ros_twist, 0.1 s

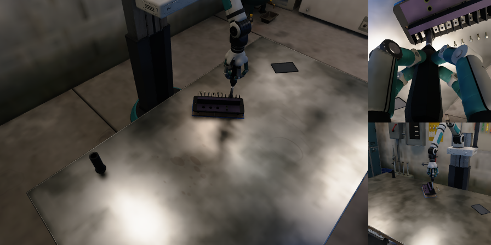R 625 -66 208, 2 3 -100, -81 59 0, 26, tips 0 -22 143, 17 -6 144, 9 17 143, -16 17 144, -23 -9 144. Base. Camera 1103 -917 973, -45 47 -76, 73 69 -1

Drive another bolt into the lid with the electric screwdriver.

twist: {linear: {x: -0.006, y: 0.006, z: 0.001}, angular: {x: 0.02, y: 0.03, z: 0.00}}
gripper: {position: 0.012}
thumb: {thumb_x: 0.000, thumb_y: 0.000, thumb_z: 0.000}
index: {index_x: 0.000, index_y: 0.000, index_z: 0.000}
middle: {middle_x: 0.000, middle_y: 0.000, middle_z: 0.000}
ring: {ring_x: 0.000, ring_y: 0.000, ring_z: 0.000}
little: {little_x: 0.000, little_y: 0.000, little_z: 0.000}
cmd_vel: {linear: {x: 0.000, y: 0.000}, angular: {z: 0.00}}
